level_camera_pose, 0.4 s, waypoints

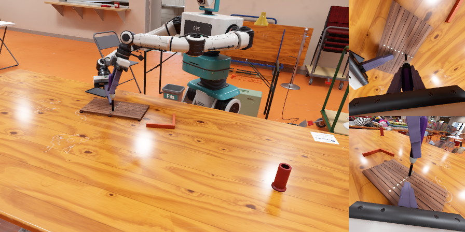R -292 538 1214, 35 53 -77, -91 -1 -42, 0. L -274 444 1144, -31 94 -15, 43 0 -90, 27. Base. Camera 570, 3 44 90, 100 -7 0
R427635553535553423409499458000 L431611536469594485543500410027 B500500500

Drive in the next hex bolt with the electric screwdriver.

R427635554536553423409500458000 L431612536469594486543500410000
